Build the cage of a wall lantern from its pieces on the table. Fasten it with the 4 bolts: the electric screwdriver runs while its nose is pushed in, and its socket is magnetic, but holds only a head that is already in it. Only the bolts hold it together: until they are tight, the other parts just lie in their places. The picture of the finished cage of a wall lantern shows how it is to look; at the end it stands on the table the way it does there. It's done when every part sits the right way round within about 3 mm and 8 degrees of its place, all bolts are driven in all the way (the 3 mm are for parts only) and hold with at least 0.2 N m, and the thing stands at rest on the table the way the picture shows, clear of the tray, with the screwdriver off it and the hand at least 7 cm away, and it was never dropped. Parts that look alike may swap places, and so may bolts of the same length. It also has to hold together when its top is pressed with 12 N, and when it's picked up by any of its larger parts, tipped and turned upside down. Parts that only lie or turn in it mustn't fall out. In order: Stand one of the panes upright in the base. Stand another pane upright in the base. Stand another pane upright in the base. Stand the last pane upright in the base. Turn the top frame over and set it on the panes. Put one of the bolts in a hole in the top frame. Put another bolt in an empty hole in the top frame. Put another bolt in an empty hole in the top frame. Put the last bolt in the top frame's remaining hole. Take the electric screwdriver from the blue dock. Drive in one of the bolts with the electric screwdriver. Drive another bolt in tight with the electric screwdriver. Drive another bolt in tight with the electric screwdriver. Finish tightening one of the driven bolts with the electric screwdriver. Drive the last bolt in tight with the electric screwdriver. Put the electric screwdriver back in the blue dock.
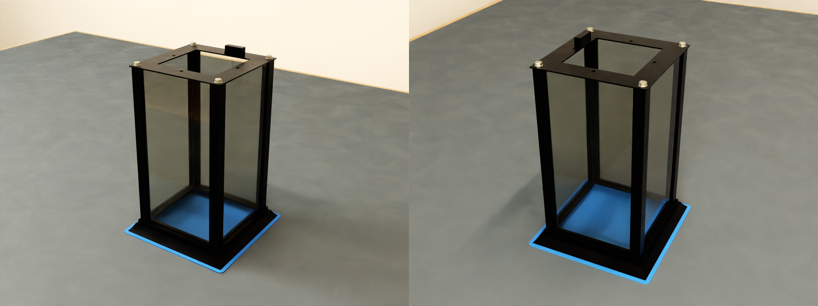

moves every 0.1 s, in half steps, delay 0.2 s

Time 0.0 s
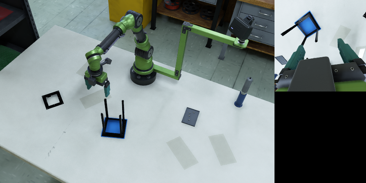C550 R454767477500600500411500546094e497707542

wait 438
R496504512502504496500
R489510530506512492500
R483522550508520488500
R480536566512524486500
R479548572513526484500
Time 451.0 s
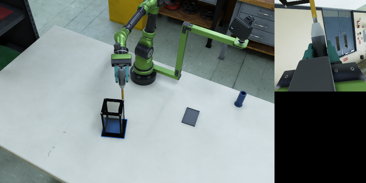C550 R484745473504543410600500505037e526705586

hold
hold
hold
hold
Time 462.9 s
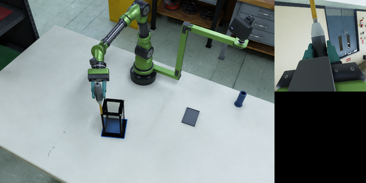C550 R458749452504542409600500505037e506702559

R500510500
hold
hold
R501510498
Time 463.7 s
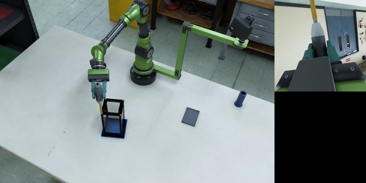C550 R458750452505542409600500505037e506702559

hold
hold
R500508500
hold
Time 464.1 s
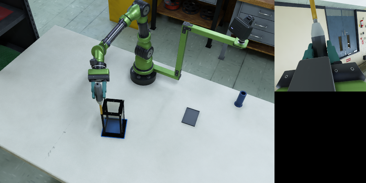C550 R458750452504542409600500505037e506702559

hold
hold
hold
hold
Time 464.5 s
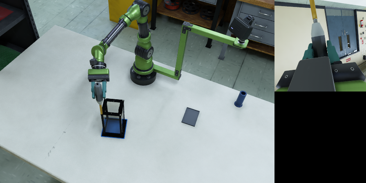C550 R458750452504542409600500505037e506702559

hold
hold
hold
hold
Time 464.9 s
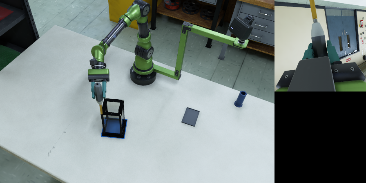C550 R458750452504542409600500505037e506702559

hold
hold
hold
hold
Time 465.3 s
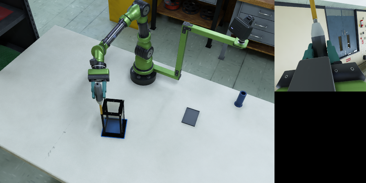C550 R458750452504542409600500505037e506702559

hold
hold
hold
hold
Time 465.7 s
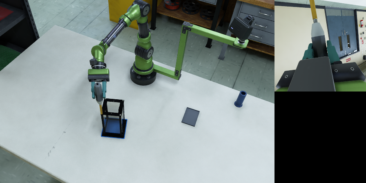C550 R458750452504542409600500505037e506702559

hold
hold
hold
hold
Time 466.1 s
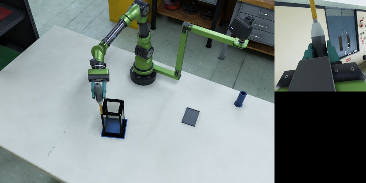C550 R458750452504542409600500505037e506702559

hold
hold
hold
hold
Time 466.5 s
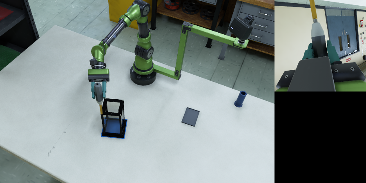C550 R458750452504542409600500505037e506702559

hold
hold
hold
hold
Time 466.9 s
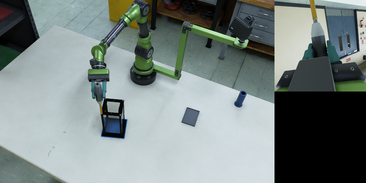C550 R458750452504542409600500505037e506702559

hold
hold
hold
hold
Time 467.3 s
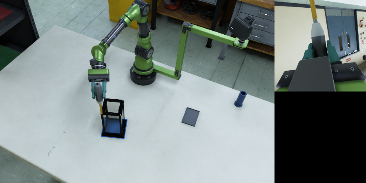C550 R458750452504542409600500505037e506702559

hold
hold
hold
hold
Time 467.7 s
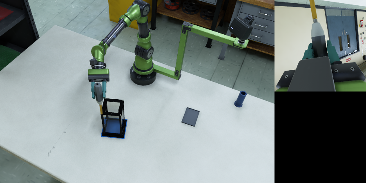C550 R458750452504542409600500505037e506702559

hold
hold
hold
hold
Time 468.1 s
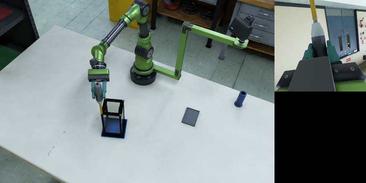C550 R458750452504542409600500505037e506702559

hold
hold
hold
hold
